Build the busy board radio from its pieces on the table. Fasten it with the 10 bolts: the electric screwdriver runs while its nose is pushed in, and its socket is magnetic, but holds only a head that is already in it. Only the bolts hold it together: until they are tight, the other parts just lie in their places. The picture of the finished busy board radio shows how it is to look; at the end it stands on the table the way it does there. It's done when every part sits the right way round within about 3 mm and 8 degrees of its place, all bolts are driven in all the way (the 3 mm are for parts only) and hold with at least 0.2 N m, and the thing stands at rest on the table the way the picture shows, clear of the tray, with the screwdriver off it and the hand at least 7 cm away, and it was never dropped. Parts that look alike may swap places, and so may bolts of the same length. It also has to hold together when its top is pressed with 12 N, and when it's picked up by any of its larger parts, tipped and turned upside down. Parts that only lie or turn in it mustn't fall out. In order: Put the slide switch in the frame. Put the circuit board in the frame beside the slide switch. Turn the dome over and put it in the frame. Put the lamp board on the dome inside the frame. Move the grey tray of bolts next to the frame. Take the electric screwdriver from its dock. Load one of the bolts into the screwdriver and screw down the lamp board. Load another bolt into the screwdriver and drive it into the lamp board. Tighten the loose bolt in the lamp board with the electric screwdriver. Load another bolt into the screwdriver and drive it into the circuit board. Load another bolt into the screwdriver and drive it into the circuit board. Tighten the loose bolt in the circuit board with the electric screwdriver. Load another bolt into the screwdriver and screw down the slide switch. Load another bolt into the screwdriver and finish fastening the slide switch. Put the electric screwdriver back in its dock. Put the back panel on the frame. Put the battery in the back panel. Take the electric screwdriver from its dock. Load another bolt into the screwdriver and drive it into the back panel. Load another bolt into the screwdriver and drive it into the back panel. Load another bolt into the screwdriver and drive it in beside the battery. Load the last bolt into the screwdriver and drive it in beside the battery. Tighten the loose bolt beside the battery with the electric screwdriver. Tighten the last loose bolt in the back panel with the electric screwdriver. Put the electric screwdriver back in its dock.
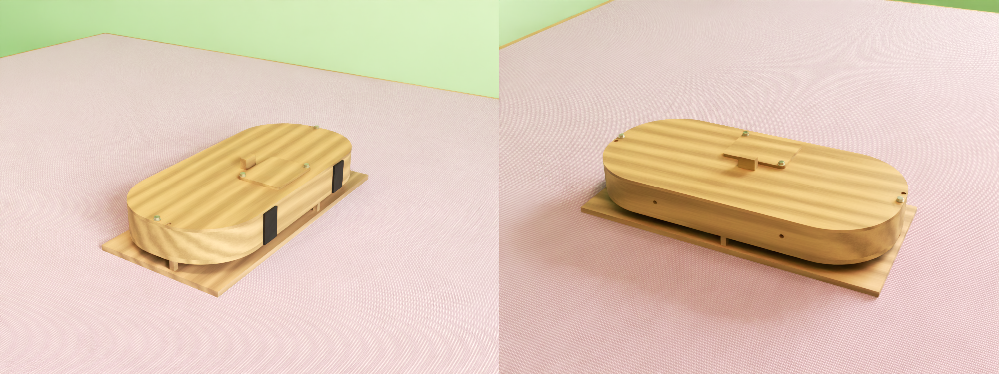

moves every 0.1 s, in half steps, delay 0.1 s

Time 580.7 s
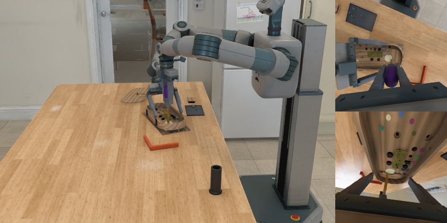C521 R502685717525570434593500536128e524599828 L501666709503600501552500415034e539581635

L505502499
L506504501
hold
L503504502
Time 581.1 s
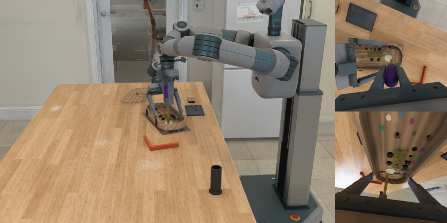C521 R502685717525570434593500536128e524599828 L501666709502600502552500415034e539581634

L501500503
L501502503
L499502502
L500502500
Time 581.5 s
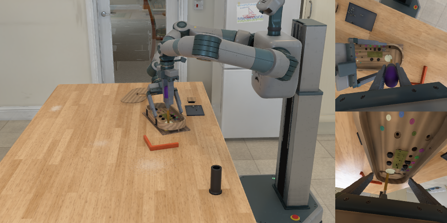C521 R502685717525570434593500536128e524599828 L501666709502600501552500415034e539581635

hold
L501502498
hold
L503502499
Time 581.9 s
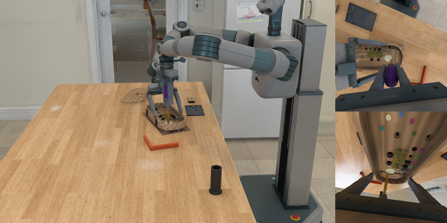C521 R502685717525570434593500536128e524599828 L501666709503600501552500415034e539581635

hold
hold
L502504501
L502506501
